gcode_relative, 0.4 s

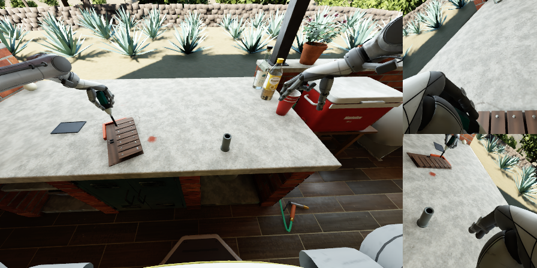R 538 -378 281, 0 0 -100, 64 77 0, 104, tips 9 -10 133, 26 112 135, 7 112 136, -11 43 71. L 718 443 165, -8 -3 -100, -84 53 6, 23, tips 16 -32 133, 25 -67 135, 6 -74 136, -12 -65 131. Base. Camera 135 -3 549, 69 -3 -72, -4 -100 0

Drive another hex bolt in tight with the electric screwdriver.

T1 G91 G1 X0.4 Y-0.3 Z-0.3 A0.0 B0.0 C0.0 S103.2
T2 G91 G1 X1.5 Y-0.5 Z-3.2 A5.4 B-10.3 C-0.4 S8.0
